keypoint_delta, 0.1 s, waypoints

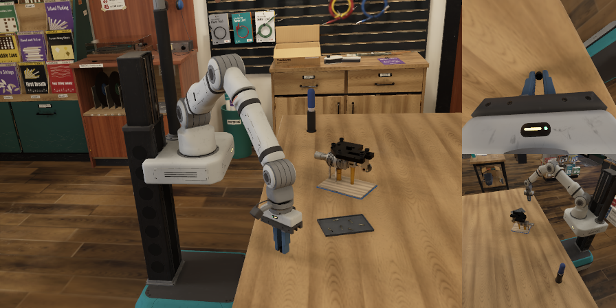R 90 729 1086, 0 100 0, -70 0 72, 15. Base. Camera 758, -3 38 93, 100 7 0

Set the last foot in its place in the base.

R521466512491501511511500490 B500500500
